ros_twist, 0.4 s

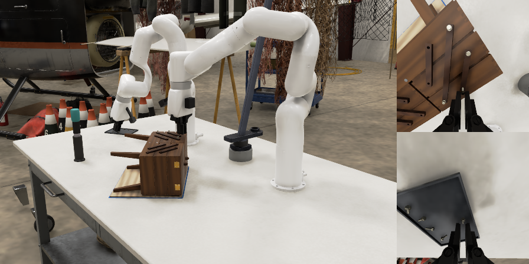R 239 -694 36, 15 -28 -95, 95 29 7, 8. L 300 7 191, 0 0 -100, -97 -24 0, 6. Camera 1191 1366 635, -56 -78 -27, -81 58 -2

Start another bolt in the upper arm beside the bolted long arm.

right_twist: {linear: {x: 0.002, y: -0.002, z: -0.010}, angular: {x: 0.00, y: 0.00, z: 0.01}}
right_gripper: {position: 0.009}
left_twist: {linear: {x: 0.003, y: -0.001, z: 0.000}, angular: {x: 0.00, y: 0.00, z: 0.00}}
left_gripper: {position: 0.000}
